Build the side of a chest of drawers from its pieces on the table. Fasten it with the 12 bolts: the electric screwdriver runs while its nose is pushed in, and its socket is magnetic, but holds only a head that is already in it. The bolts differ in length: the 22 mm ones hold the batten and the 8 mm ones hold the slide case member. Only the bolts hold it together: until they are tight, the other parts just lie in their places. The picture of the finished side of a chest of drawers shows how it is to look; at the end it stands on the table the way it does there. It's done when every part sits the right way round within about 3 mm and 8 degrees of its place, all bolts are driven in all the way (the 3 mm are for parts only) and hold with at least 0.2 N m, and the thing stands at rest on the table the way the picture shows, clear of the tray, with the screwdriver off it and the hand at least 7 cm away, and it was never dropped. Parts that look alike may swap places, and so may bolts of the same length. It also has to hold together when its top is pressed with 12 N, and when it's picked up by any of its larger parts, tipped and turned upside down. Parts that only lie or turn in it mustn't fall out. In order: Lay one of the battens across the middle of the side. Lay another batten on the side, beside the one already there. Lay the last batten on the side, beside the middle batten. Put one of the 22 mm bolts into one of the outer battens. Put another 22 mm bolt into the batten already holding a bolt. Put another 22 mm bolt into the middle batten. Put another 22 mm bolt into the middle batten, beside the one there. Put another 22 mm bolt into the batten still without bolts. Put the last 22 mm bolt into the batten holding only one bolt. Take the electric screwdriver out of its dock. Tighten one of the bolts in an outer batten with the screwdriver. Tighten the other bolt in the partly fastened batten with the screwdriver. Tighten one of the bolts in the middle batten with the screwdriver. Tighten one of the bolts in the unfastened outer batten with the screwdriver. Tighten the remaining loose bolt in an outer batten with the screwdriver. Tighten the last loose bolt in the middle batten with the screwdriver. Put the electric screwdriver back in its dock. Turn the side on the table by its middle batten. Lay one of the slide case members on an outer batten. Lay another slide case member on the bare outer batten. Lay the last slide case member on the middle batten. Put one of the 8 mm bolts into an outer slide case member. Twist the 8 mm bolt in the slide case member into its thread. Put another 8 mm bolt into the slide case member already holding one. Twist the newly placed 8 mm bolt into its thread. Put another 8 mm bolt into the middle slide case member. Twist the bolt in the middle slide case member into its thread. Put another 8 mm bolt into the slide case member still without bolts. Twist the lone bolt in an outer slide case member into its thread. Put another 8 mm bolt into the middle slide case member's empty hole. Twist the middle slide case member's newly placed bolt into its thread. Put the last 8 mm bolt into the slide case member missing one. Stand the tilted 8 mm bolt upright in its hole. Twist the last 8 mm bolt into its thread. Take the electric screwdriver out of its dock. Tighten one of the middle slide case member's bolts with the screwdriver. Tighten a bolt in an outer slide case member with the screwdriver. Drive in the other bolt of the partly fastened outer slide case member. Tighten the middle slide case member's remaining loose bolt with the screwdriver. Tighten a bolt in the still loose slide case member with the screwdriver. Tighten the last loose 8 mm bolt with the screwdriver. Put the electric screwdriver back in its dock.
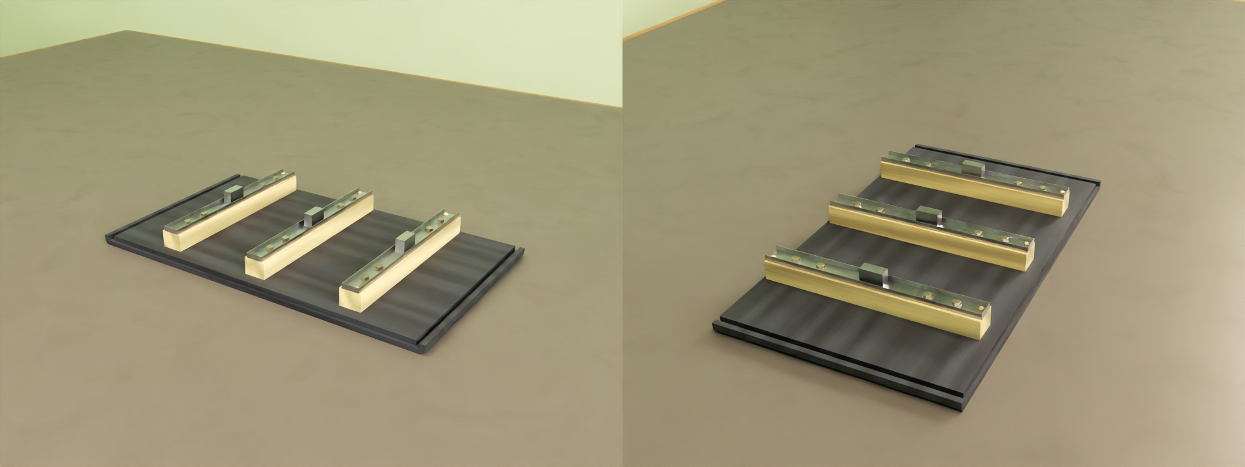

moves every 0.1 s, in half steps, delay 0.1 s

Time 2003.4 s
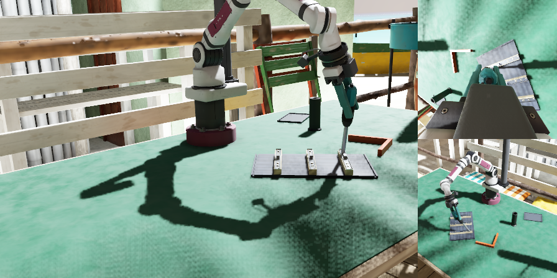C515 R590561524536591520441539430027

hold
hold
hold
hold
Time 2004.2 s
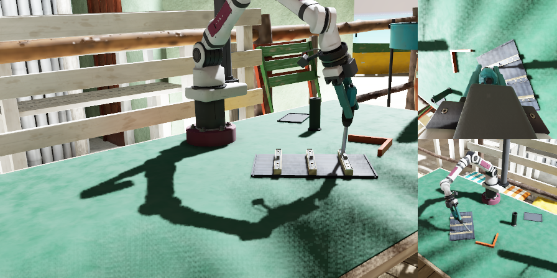C515 R590561524536591520441539430027

hold
hold
hold
hold
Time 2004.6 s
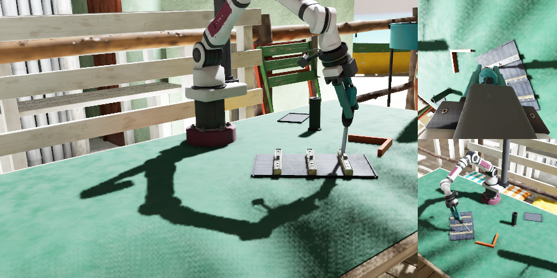C515 R590561524536591520441539430027

hold
hold
hold
hold
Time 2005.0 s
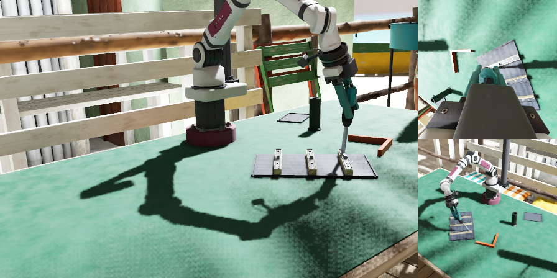C515 R590561524536591520441539430027

hold
hold
hold
hold
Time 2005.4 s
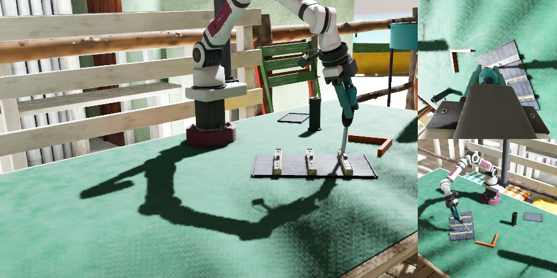C515 R590561524536591520441539430027

hold
hold
hold
hold
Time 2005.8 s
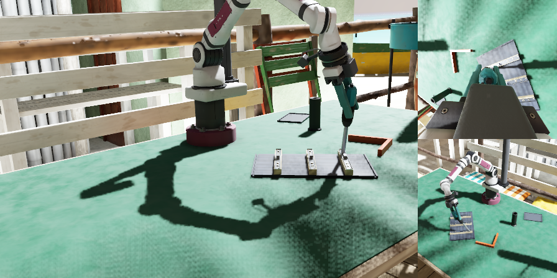C515 R590561524536591520441539430027

hold
hold
hold
hold
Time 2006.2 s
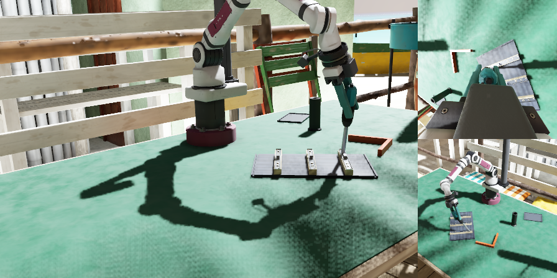C515 R590561524536591520441539430027

hold
hold
hold
hold
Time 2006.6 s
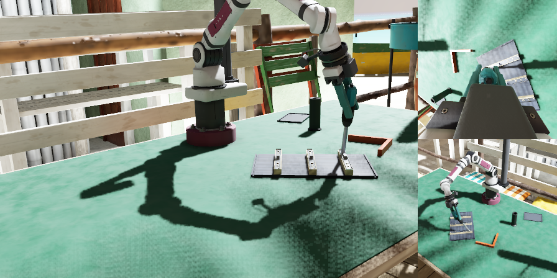C515 R590561524536591520441539430027

hold
hold
hold
hold
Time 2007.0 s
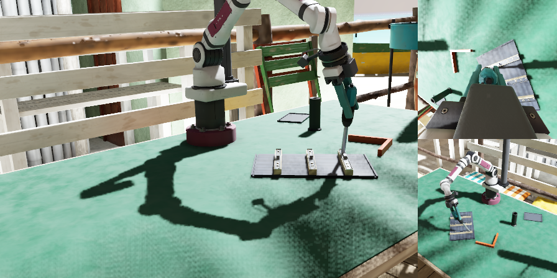C515 R590561524536591520441539430027

hold
hold
hold
hold
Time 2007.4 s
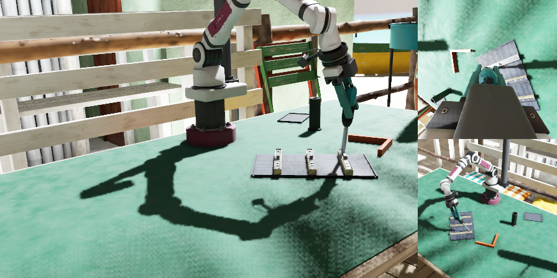C515 R590561524536591520441539430027

hold
hold
hold
hold
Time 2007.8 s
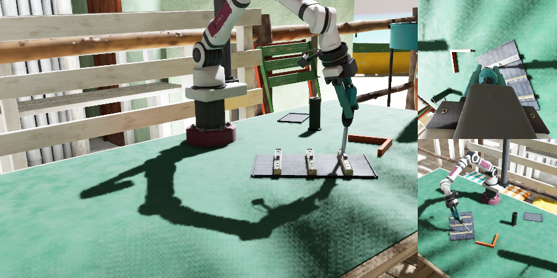C515 R590561524536591520441539430027

hold
hold
hold
hold
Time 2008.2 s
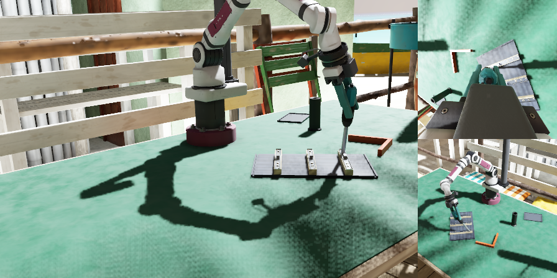C515 R590561524536591520441539430027

hold
hold
hold
hold
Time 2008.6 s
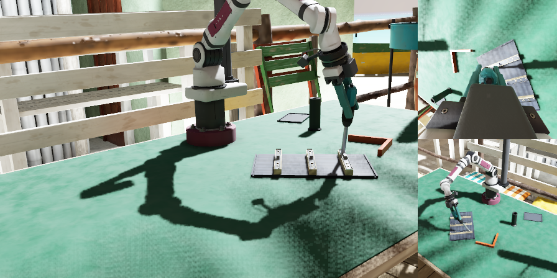C515 R590561524536591520441539430027

hold
hold
hold
hold
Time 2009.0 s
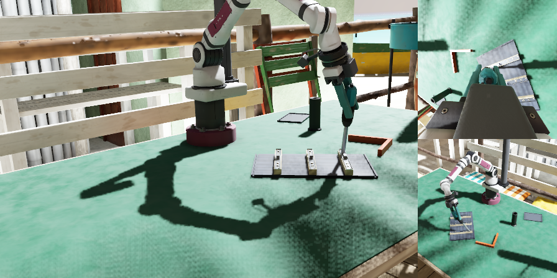C515 R590561524536591520441539430027

hold
hold
hold
hold
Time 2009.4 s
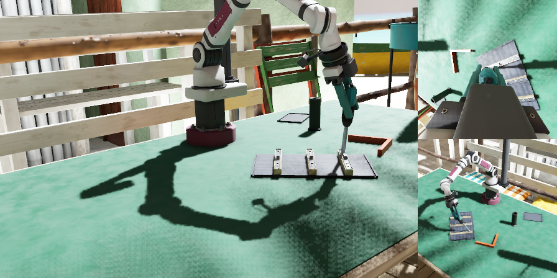C515 R590561524536591520441539430027

hold
hold
hold
hold
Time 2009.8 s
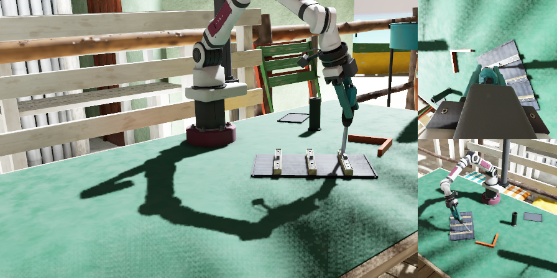C515 R590561524536591520441539430027

hold
hold
hold
hold
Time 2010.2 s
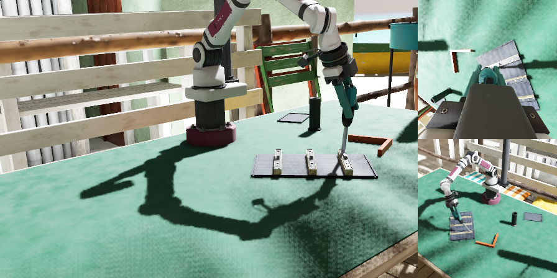C515 R590561524536591520441539430027

hold
hold
hold
hold
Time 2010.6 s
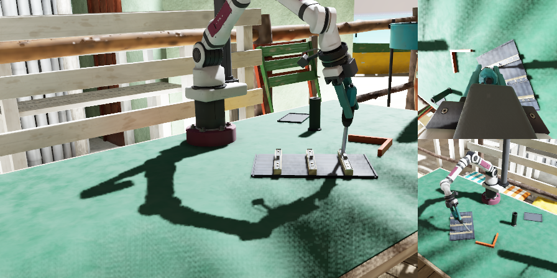C515 R590561524536591520441539430027

hold
hold
hold
hold
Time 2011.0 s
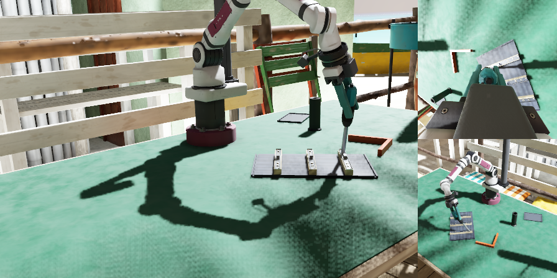C515 R590561524536591520441539430027

hold
hold
hold
hold
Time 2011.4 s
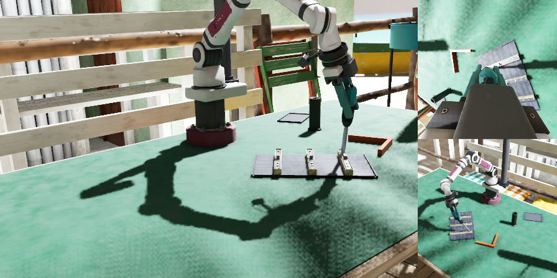C515 R590561524536591520441539430027

hold
hold
hold
hold
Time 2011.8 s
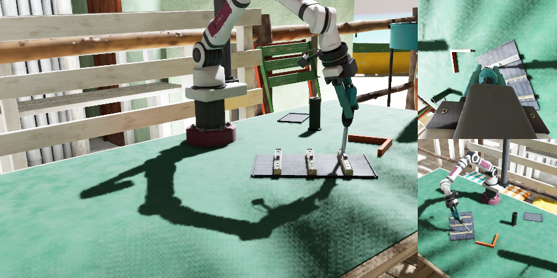C515 R590561524536591520441539430027

hold
hold
hold
hold
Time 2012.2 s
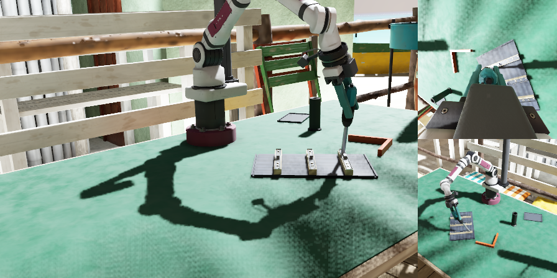C515 R590561524536591520441539430027

hold
hold
hold
hold
